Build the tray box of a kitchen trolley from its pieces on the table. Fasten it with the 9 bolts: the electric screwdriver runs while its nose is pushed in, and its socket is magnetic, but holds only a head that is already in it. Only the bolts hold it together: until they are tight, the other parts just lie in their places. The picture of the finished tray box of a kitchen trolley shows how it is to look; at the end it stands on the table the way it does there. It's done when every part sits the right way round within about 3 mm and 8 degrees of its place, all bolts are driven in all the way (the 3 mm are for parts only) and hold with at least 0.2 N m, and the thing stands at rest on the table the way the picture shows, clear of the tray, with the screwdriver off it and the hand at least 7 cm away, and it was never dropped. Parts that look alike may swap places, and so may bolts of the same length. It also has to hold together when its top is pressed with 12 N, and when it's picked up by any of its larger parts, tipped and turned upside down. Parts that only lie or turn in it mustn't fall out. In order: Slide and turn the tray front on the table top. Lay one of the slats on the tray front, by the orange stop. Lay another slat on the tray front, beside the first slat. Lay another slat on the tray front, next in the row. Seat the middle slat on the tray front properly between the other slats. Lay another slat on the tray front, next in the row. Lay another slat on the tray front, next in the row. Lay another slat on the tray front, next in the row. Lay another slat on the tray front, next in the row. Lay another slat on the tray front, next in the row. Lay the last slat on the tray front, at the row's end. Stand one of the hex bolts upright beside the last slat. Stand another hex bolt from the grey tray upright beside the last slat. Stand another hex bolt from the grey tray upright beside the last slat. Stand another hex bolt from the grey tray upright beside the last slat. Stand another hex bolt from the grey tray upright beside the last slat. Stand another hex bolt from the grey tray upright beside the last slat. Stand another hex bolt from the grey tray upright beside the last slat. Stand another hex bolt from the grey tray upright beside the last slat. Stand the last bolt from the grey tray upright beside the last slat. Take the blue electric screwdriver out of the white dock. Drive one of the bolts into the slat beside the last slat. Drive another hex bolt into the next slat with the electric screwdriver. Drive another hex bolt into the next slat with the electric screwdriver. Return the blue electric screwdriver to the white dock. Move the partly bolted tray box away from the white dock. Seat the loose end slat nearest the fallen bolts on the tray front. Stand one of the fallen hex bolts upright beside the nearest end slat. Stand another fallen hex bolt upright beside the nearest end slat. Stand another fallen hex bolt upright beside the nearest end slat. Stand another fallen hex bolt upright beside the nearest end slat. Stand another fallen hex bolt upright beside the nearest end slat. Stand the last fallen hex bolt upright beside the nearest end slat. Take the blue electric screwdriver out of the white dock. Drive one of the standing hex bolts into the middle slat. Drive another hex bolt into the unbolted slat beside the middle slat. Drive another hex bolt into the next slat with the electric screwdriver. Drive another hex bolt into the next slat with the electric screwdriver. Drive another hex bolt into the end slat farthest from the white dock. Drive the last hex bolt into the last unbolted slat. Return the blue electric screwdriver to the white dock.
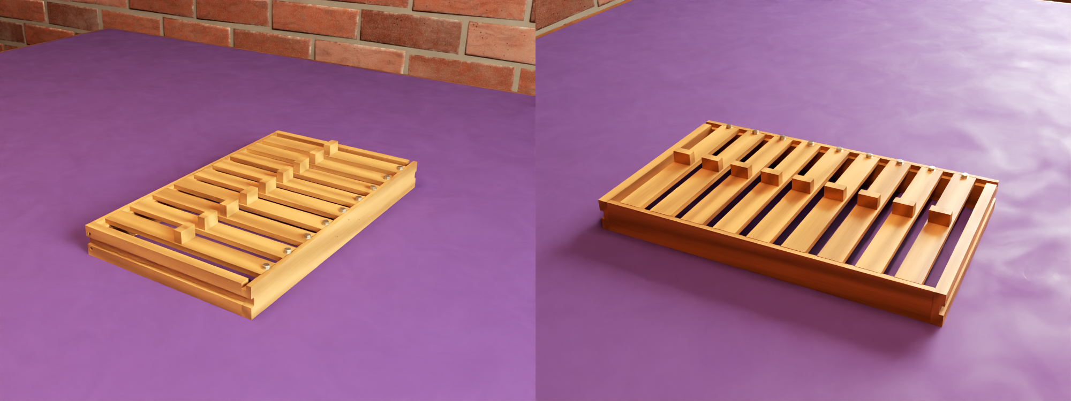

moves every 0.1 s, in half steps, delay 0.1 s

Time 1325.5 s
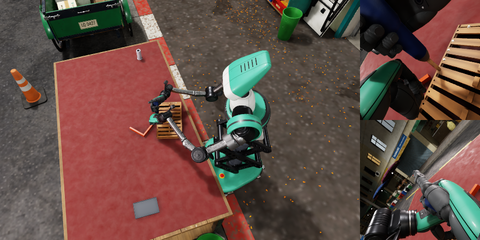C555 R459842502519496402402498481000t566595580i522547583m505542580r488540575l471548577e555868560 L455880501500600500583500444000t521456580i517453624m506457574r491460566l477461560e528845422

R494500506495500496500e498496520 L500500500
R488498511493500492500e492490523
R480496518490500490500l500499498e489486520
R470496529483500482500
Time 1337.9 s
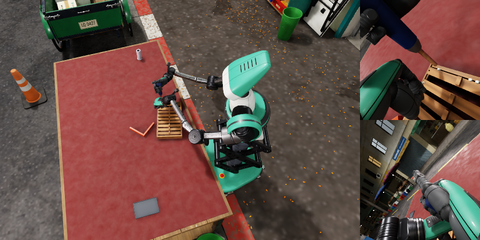C555 R463835539519494402402499481000t566595580i521547583m505541579r488539574l471546576e559862582 L461880538500600500583500444000t521456580i517453624m506457574r491460566l477461560e525841451

R500486500
hold
hold
R502498499
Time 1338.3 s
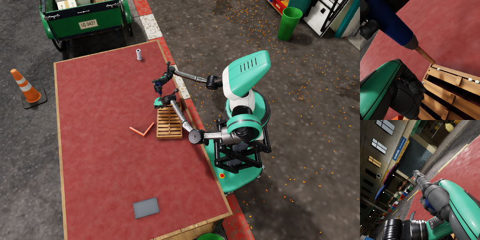C555 R463833540519494402402499481000t566595580i521547583m505541579r488539574l471546576e559862582 L461880538500600500583500444000t521456580i517453624m506457574r491460566l477461560e525840451

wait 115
R502508499
R501520497
R501526497
R501526497
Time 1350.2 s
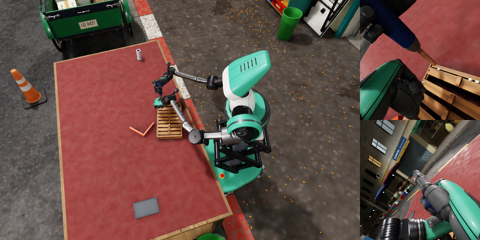C555 R463835539519494402402498481000t566595580i521547583m505541579r488538574l471546576e559862582 L461880538500600500583500444000t521456580i517453624m506457574r491460566l477461560e525841451

R500520500
R500510500
R502504499
R502504499
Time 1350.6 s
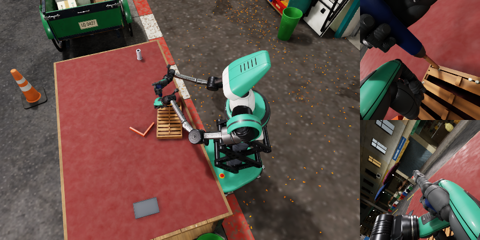C555 R463840539519493402402498481000t566595580i521547583m505541579r488538574l471546576e560863581 L461880538500600500583500444000t521456580i517453624m506457574r491460566l477461560e525841451

R501504497
R501506497
hold
Rr500501495
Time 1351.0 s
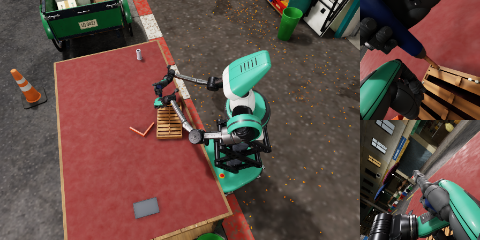C555 R463841539519494402402498481000t567595580i521547583m505541579r488538573l471546576e560863580 L461880537500600500583500444000t521456580i517453624m506457574r491460566l477461560e525840451

hold
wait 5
R499506498
R499508498
R499508498
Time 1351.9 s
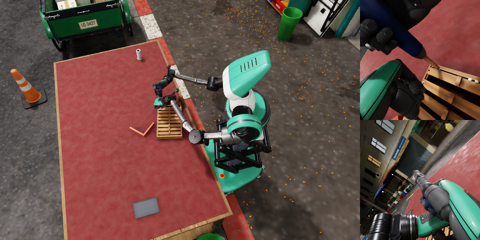C555 R463841539519495402402498481000t567595580i521547583m505541579r488539573l471546576e560864580 L461880537500600500583500444000t521456580i517453624m506457574r491460566l477461560e525841451

R500508500
R500508500
hold
hold
